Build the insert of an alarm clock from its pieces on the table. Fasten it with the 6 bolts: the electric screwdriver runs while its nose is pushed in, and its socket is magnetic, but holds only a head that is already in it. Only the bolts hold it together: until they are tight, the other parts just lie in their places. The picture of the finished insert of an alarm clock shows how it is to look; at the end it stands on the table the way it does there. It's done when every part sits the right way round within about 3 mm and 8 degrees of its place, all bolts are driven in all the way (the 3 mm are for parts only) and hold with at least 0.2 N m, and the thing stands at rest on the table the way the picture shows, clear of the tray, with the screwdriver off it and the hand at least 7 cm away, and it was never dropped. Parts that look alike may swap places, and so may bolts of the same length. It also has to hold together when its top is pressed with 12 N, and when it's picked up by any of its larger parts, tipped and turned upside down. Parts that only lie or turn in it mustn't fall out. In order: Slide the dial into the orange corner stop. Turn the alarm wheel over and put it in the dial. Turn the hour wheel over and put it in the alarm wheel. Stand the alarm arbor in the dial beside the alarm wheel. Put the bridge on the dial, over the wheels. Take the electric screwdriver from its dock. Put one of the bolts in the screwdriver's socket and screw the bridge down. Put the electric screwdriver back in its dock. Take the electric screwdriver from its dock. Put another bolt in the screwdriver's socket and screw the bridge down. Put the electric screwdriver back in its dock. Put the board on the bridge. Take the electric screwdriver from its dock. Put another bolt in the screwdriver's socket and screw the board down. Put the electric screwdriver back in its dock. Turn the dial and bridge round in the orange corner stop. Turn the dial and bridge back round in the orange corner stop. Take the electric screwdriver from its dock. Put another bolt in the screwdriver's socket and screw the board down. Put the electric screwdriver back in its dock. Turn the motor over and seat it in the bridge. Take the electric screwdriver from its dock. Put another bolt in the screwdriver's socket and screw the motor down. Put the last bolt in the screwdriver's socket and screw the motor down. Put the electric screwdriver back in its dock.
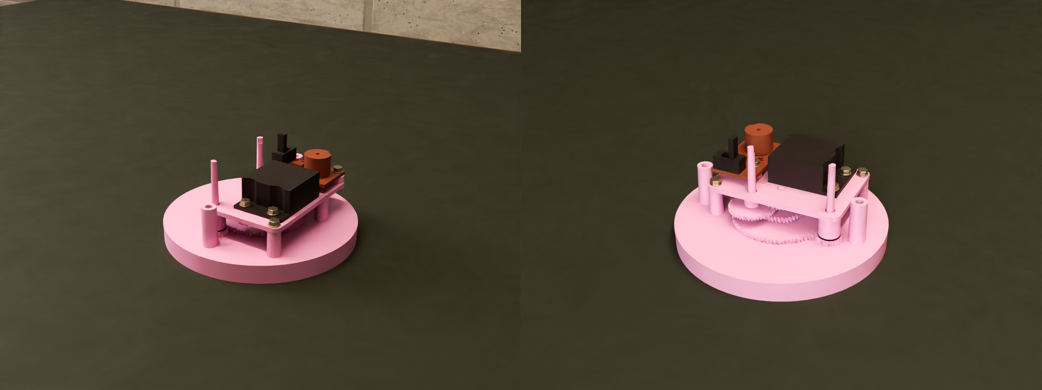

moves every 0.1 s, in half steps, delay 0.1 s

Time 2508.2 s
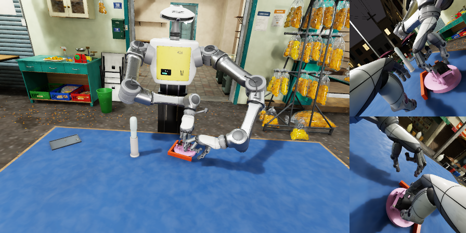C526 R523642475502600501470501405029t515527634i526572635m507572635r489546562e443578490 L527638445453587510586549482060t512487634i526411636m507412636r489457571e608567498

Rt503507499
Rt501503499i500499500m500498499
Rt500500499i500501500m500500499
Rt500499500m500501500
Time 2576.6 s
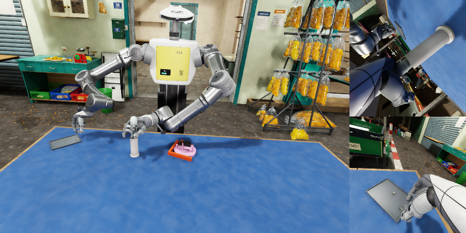C526 R366643489485595471419505558000t518539622i519564624m507547580r489544571e355587564 L450617443474507404596487474014t515469634i516425635m506453583r489459578e560560481

Lt501497500
Lt501497500
hold
Lt500497500
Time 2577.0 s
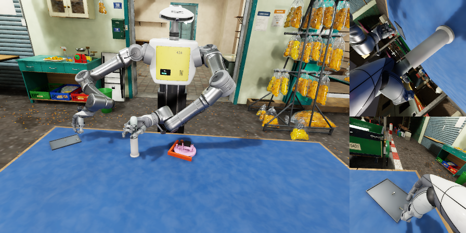C526 R366643489485595471419505558000t518539622i519564624m507547580r489544571e355587564 L450617443474507404596487474010t516465634i517424635m506453583r489459578e560560481

hold
Lt500498500
Lt500497500
hold
Lt500497500
Lt500497500
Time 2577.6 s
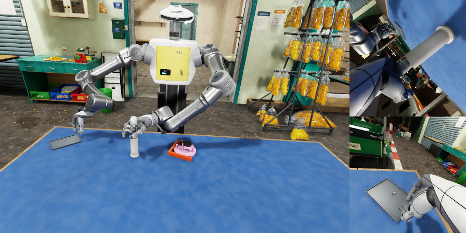C526 R366643489485595471419505558000t518539622i519564624m507547580r489544571e355587564 L450617443474507404596487474006t517461634i517424635m506453583r489459578e560560481

hold
Lt500498500
Lt500497500
hold
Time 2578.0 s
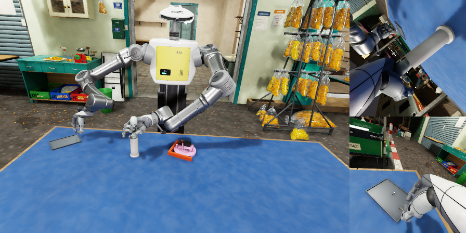C526 R366643489485595471419505558000t518539622i519564624m507547580r489544571e355587564 L450617443474507404596487474003t517458634i517424635m506453583r489459578e560560481

Lt500497500
Lt500499500
Lt500498499i500504500m500500497
Lt500495498i500507499m500500496
Lt500495498
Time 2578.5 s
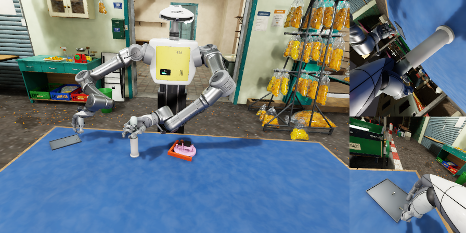C526 R366643489485595471419505558000t518539622i519564624m507547580r489544571e355587564 L450617443474507404596487474000t518455634i517424635m506454583r489459578e560560481

Lt500496499i500505499m500500496
Lt499498500m500500496
Lt499499500
Lt499499500i500502500m500500496
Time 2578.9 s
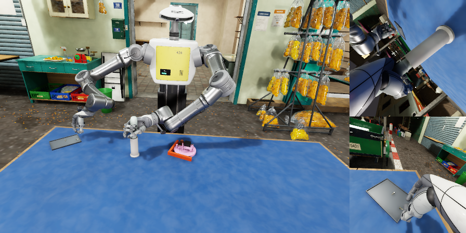C526 R366643489485595471419505558000t518539622i519564624m507547580r489544571e355587564 L450617443474507404596487474000t519450632i517431634m506455582r489459578e560560481

Lt499499500
Lt499498500i500502500
Lm500500496
Lt500498499i500503499
Lt500498499r500498493
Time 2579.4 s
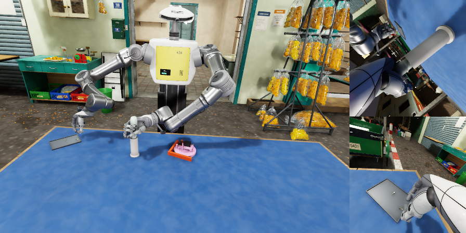C526 R366643489485595471419505558000t518539622i519564624m507547580r489544571e355587564 L450617443474507404596487474000t519448633i517432634m506455582r489459578e560560481

Lt499498500m500500496
Lt499499500
Lt499499500m500500495
Lt499499499r500498493
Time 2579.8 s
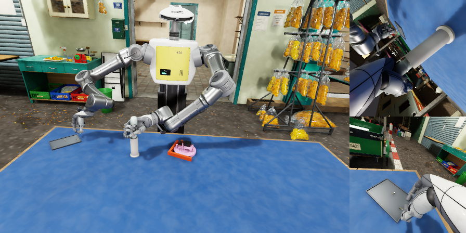C526 R366643489485595471419505558000t518539622i519564624m507547580r489544571e355587564 L450617443474506404596487474000t519448633i517433634m506456581r490459577e560560481

Lt499499499
Lt499499499
Lt499499500
Lt499499500
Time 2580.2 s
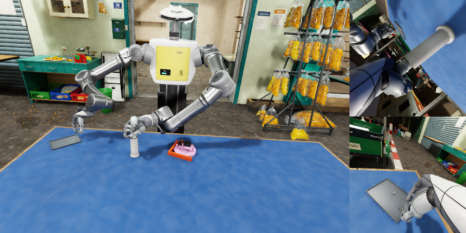C526 R366643489485595471419505558000t518539622i519564624m507547580r489544571e355587564 L450617443474506404596487474000t519448633i517433634m506456581r490460577e560560481

Lt499499500
Lt499499499
Lt499499499
Lt499499500
Lt499499500
Lt499499500
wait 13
L502494501
L503490502
L504480501500502500500m500500495r500498493
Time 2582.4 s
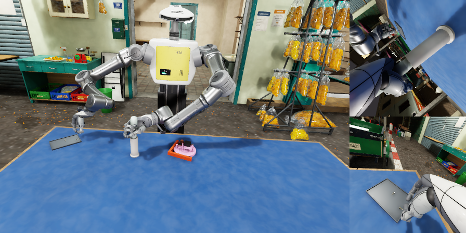C526 R366643489485595471419505558000t518539622i519564624m507547580r489544571e355587564 L450616443474506404596487474000t519448633i517434634m507456581r490460577e560560481

L503472502e501474496
L500460503
L499448502i500501500r500497493
L500434500501500498500e506450492
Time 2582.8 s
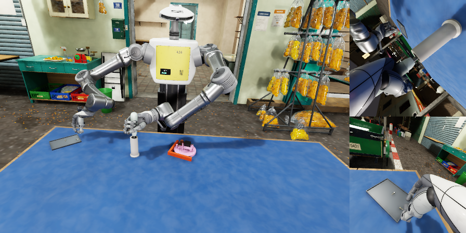C526 R366643489485595471419505558000t518539622i519564624m507547580r489544571e355586564 L450610443474506404595487473000t519448633i517434634m507457580r490461576e561555480

L503426500
L502424501m500500495e508440496
L503426500i500502500r500497493
L501424496e504442498
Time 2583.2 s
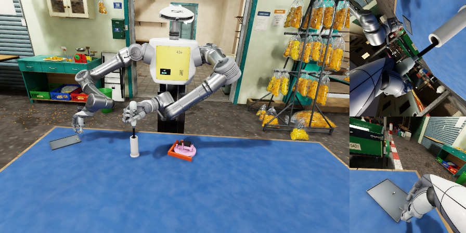C526 R366643489485595471419505558000t518539622i519564624m507547580r489544571e355586564 L450594442474507404595486473000t519448633i517434634m507457580r490461576e563543479

Re501510496 L500424486500496500500r500497493
L495420469500492500500m500500495
L491420457502490501500i500502499r500497493e486440502
L493414447500488500500
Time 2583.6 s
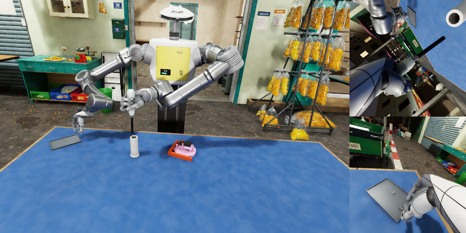C526 R366643489485595471419505558000t518539622i519564624m507547580r489544571e355587565 L449579437477506403596486477000t519448633i517434634m507458579r490461575e563531478

L497418444500486500500r500497493
L500422444502488501500e484448509
L499426446502488501500
L499440460500490500500r500497493
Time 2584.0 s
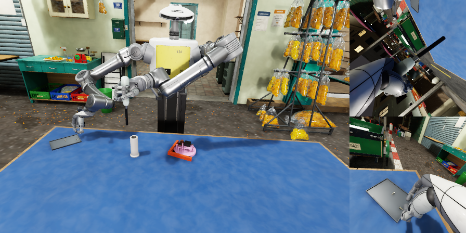C526 R366643489485595471419505558000t518539622i519564624m507547580r489544571e355586565 L448562424486506401598486486000t519448633i517435634m507458579r490462575e560518480

L499460477500494500500
L501480491
L501490498
hold
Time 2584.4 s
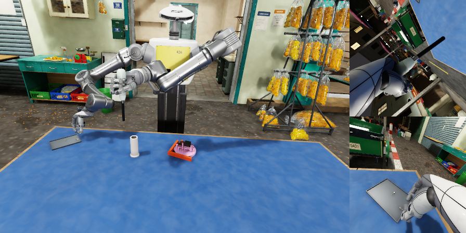C526 R366643489485595471419505558000t518539622i519564624m507547580r489544571e355587565 L448555419490506401598486489000t519448633i517435634m507458579r490462575e558512481

hold
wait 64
Ri500498499
R502504501500502500500t500502500i500497499m500501500
R500510500t500505499i501495498m500500497r500500497
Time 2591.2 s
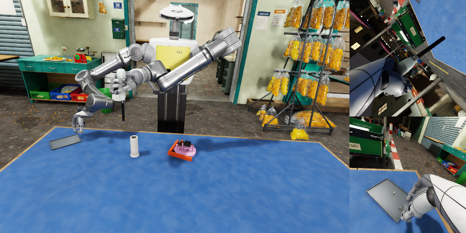C526 R366643489485595471419505558000t518539622i519563624m507547580r489544571e355587565 L448555419490506401598486489000t519448633i517435634m507459579r490462575e558512481

R497520498i501495498m500500496
R495528497t500499500i500501500m500500501r500500501
R495528497
R498524499500500500500i499503502
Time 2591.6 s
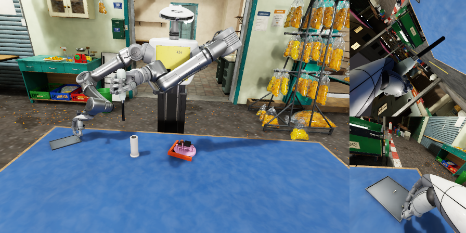C526 R365649488485595471419505559000t518541622i519560623m507547578r489543570e356589564 L448555419490506401598486489000t519448633i517435634m507459579r490462575e558512481

R500518500
R502510501
R500504503
hold
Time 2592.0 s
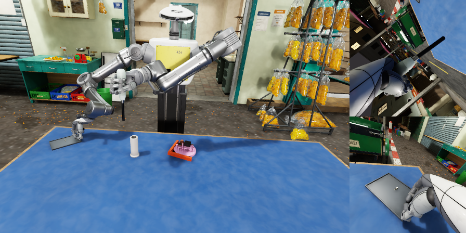C526 R364653487485595471419505559000t518540622i519563624m507547580r489544571e358591564 L448555419490506401598486489000t519448633i517435634m507459579r490462575e558512481

R502498501
hold
hold
hold
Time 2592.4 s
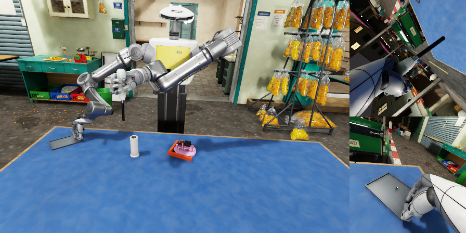C526 R364653487485595471419505559000t518540622i519563624m507547580r489544571e358591564 L448555419490506401598486489000t519448633i517435634m507459579r490462575e558512481

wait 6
R502496501500502500500
R503496502502508501500
R504498501502516501500e521532488
R503500500500514500500
R503504500
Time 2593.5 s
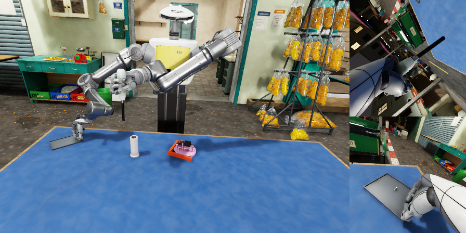C526 R364653487483595473423505564000t518539622i519563624m507547580r489544571e359594563 L448555419490506401598486489000t519448633i517435634m507459579r490462575e558512481

R503502502
R504502505
R504502505
hold
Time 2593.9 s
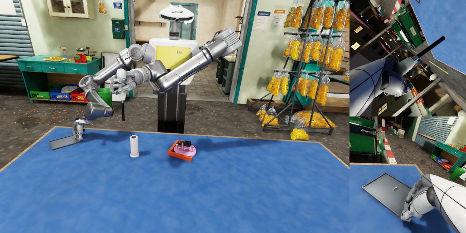C526 R365653487483595473425505566000t518539622i519562624m507547580r489544571e361595563 L448555419490506401598486489000t519448633i517435634m507459579r490462575e558512481

hold
hold
hold
hold
Ri500501501
hold
Ri499502501
hold
hold
hold
hold
hold
hold
hold
Ri499502502
hold
hold
hold
Ri499503501
hold
hold
Ri499503502
hold
hold
hold
hold
hold
hold
hold
hold
hold
Ri499503502
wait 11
Ri499504502
hold
R500504503
hold
hold
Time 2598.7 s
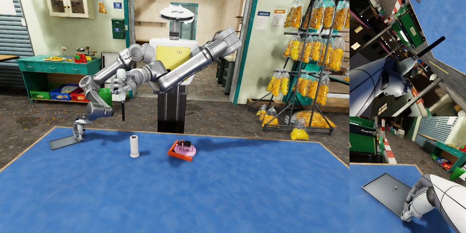C526 R365653487483595473425505566000t518539622i519562623m507547580r489544571e361595563 L448555419490506401598486489000t519448633i517435634m507459579r490462575e558512481

Ri499504503
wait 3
Ri499501502
Rt500501500i500499500
R502506501t500504499i501496498m500500498r500500497
Rt500505499i501495498m500500496
Rt500504499r500500497
Rt500503499m500500497r500500497
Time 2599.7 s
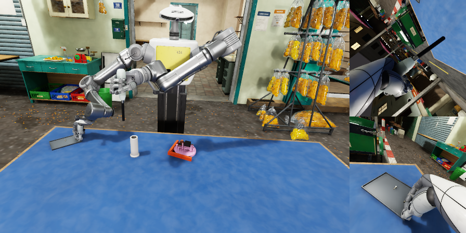C526 R365654487483595473425505566000t519543621i520557622m507547577r489544569e361596563 L448555419490506401598486489000t519448633i517435634m507459579r490462575e558513481

Rt500502500i500498500m500500497r500500497
Rt500503500m500500497r500500497
Rt500503500m500500497r500501497
Ri500498499m500500497r500501497
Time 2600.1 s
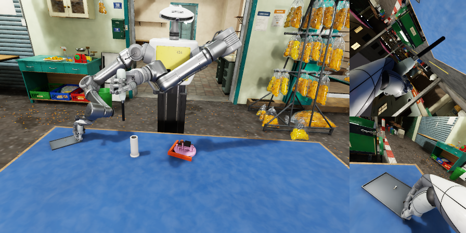C526 R365654487483595473425505566000t519543621i520556622m507547573r489544565e361596563 L448555419490506401598486489000t519448633i517435634m507459579r490462575e558512481

Ri500497499m500500497r500501497
Rt500503499m500500497r500501497
Rt500503499m500501497
Rr500501498
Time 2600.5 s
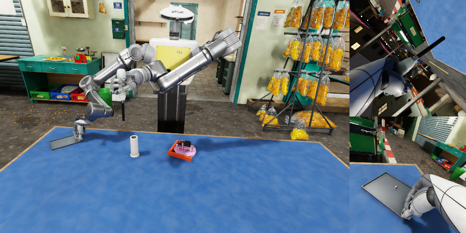C526 R365654487483595473425505566000t519544621i520556622m507547570r489545561e361596563 L448555419490506401598486489000t519448633i517435634m507459579r490462575e558512481

Rt500504499r500501499
R500500503t500504499m500501499
Rt500504499
R502498501t500504499
Rt500504499
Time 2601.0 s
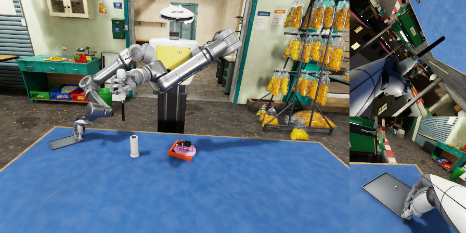C526 R365654487483595473425505566000t519544621i520556622m507549568r489546560e361596563 L448555419490506401598486489000t519448633i517435634m507459579r490462575e558513481

R502496501t500503499
Rt500503499
R500494503t500504499i501496499
Rt500504499
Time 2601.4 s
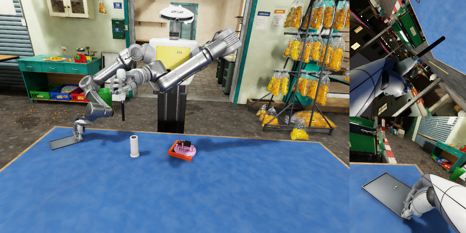C526 R365654487483595473425505566000t519544621i520556622m507549567r489546560e361596563 L448555419490506401598486489000t519448633i517435634m507459579r490462575e558512481

Rt500505498i501496498
Rt500505498
Rt500505498
Rt500505498
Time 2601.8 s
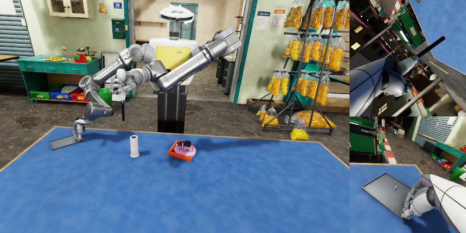C526 R365653487483595473425505566000t519544622i520556623m507549567r489546560e361595563 L448555419490506401598486489000t519448633i517435634m507459579r490462575e558512481

Rt500505498
Rt500505498
Rt500505498
Rt500505498
Rt500505498
Rt500505498
Rt500505498
Rt500505498
Rt500505498
Rt500505498
Rt500505498
Rt500505498
Rt500505498
Rt500505498
Rt500505498
Rt500505498
Rt500505498
Rt500505498
Rt500505498
Rt500505498
Rt500505498
Rt500505498
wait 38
Ri500496498
hold
hold
hold
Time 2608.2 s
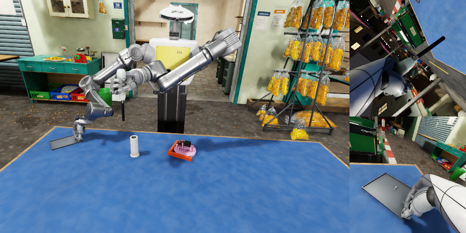C526 R365653487483595473425505566000t519544622i520556623m507549567r489546560e361595563 L448555419490506401598486489000t519448633i517435634m507459579r490462575e558512481

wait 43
Rt500505498
Rt500505498
R502496501t500505498
R500492503t500505498
R500484500498500499500t500505498
R500476490497496498500t500505498
R497470473491490496500t500505498
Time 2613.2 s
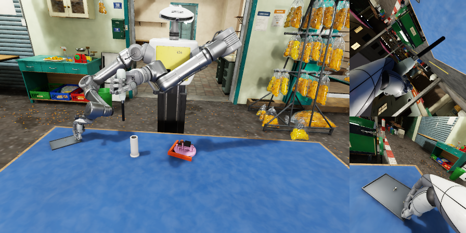C526 R365652487483595473425505566000t519544622i520556623m507549567r489546560e360595563 L448555419490506401598486489000t519448633i517435634m507459579r490462575e558512481

R492466455484484491500t500505498
R491462443481478489500t500505498
R493462434479474488500t500505498e482468495
R494462432476474488500t500505498
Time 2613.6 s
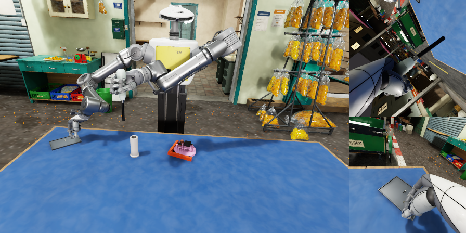C526 R363645477492592463419516556000t519544622i520556623m507549567r489546560e358591562 L448555419490506401598486489000t519448633i517435634m507459579r490462575e558512481

R492458431475474487500t500505498
R491456433475472487500t500505498
R490458434476472486500t500505498e487476501
R491462433476474486500t500505498
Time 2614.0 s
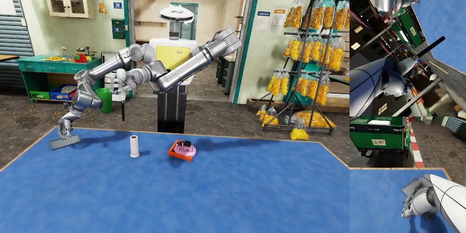C526 R362637462509585448412531535000t519544622i520556623m507549567r489546560e354585562 L448555419490506401598486489000t519448633i517435634m507459579r490462575e558512481

R492462431473474486500t500505498
R500466437475474487500t500505498
R512470445475474487500t500505498e501496496
R527476455475474487500t500505498
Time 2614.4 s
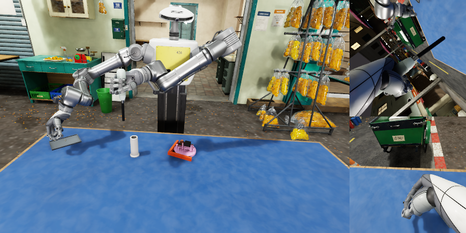C526 R361630446529573438411544511000t519544622i520556623m507549567r489546560e353582561 L448555419490506401598486489000t519448633i517435634m507459579r490462575e558512481

R540482464475472487500t500505498
R549486471476472486500t500505498
R553486473474474484500t500505498
R552484475473474486500t500505498
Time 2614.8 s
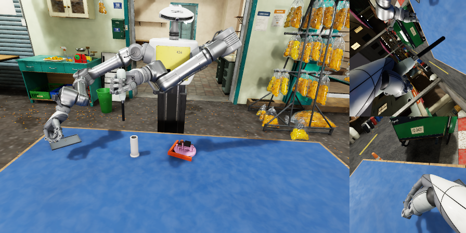C526 R369626437549558435416553485000t519544622i520556623m507549567r489546560e354583562 L448555419490506401598486489000t519448633i517435634m507459579r490462575e558512481

R552486475476474486500t500505498
R552486475476474486500t500505498
R554488472476472486500t500505498e507506483
R554488472476472486500t500505498
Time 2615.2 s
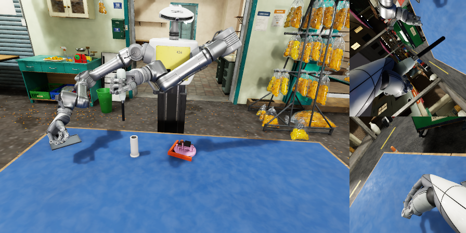C526 R381622431566541437427556460000t519544622i520556623m507549567r489546560e356587562 L448555419490506401598486489000t519448633i517435634m507459579r490462575e558512481

R554488472476474486500t500505498
R553488473476474486500t500505498
R554486472476474486500t500505498
R553486473478474487500t500505498
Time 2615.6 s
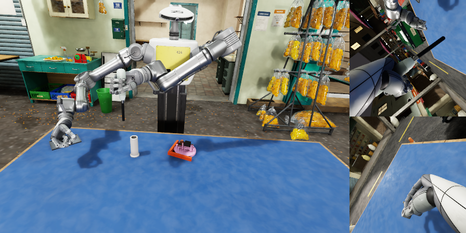C526 R392620425582523447444554437000t519545622i520555622m507549567r489546560e357586556 L448555419490506401598486489000t519448633i517435634m507459579r490462575e558512481

R552488478478476490500t500505498i501496499e502466445
R554490486478476490500t500505498e524520463
R566490500479474488500t500505498
R573490514479474488500i501495498
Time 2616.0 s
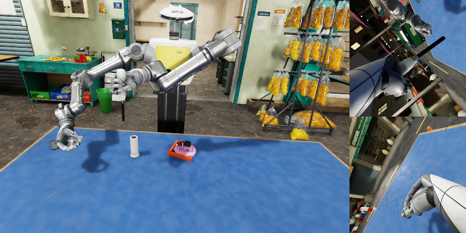C526 R404617420591507460462546420000t519545622i520555623m507549567r489546560e358583547 L448555419490506401598486489000t519448633i517435634m507459579r490462575e558512481

R577490522478474487500t500506498
R578490525478474487500
R575488526475472487500
R573490524475472487500i500494497
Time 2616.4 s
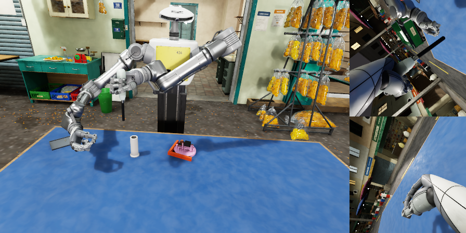C526 R420615424597492478482535408000t519545622i521555624m507549567r489546560e370601547 L448555419490506401598486489000t519448633i517435634m507459579r490462575e558512481

R574492523478472487500
R574490523478474487500
R573488524478474487500
R566490524479476488500t500506497
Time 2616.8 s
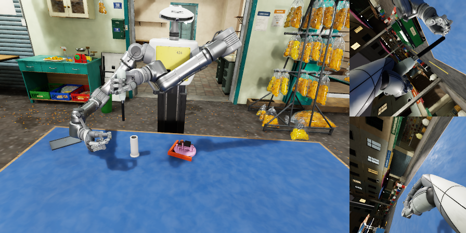C526 R436613430598481500504518402000t519545623i520555624m507549567r489546560e384612543 L448555419490506401598486489000t519448633i517435634m507459579r490462575e558512481

R552492517484482491500
R536494508489488495500
R519496504495492497500
hold
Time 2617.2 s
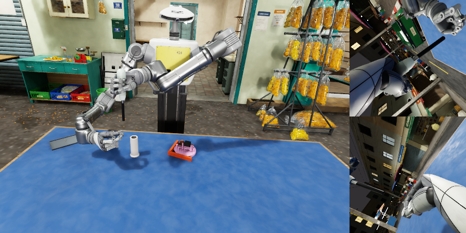C526 R447612433595475516518506402000t519545622i520555624m507549567r489546560e393615538 L448555419490506401598486489000t519448633i517435634m507459579r490462575e558512481

hold
R500496503
hold
hold
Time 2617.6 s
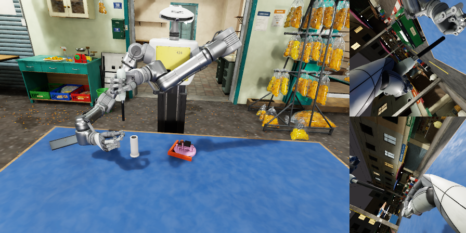C526 R447612434595475518520505402000t519545622i520555624m507549567r489546560e394615538 L448555419490506401598486489000t519448633i517435634m507459579r490462575e558512481

hold
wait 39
R503498502499504502500 L502498504
R502498504501516506500e486502524 L503506502503496500500
R500496507504528508500 L504516501506492499500
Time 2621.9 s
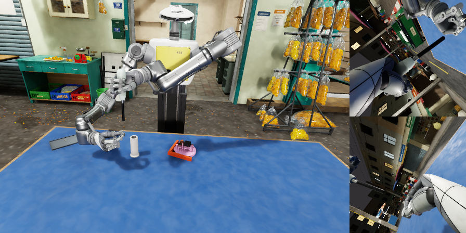C526 R447612433596476516517505402000t519545622i520555624m507549567r489546560e393616538 L448555419490506401599486490000t519448633i517435634m507459579r490462575e558512481

R498496510507534507500 L502528501506486499500
R500496510505532506500 L502540501507484500500e465514498
R503496507502522504500 L503544500507484500500
R502498504500514503500 L504540501506486499500
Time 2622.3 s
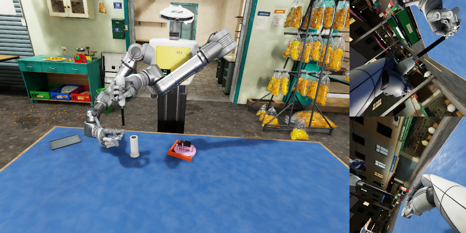C526 R447612434598481493495509401000t519545622i520555624m507549567r489546560e387617549 L448563418500510401599486499000t519448633i517435634m507459579r490462575e553514481

R503498502 L504532501
L502520501502496501500
L502510504502498501500
R502496504 L502506504
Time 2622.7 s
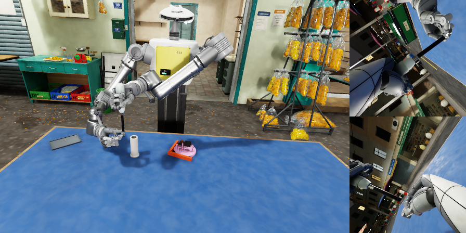C526 R447612434598482489491509401000t519545622i520555624m507549567r489546560e386617552 L449570417506512401599486504000t519448633i517435634m507459579r490462575e549518480

hold
L502498504
hold
hold
hold
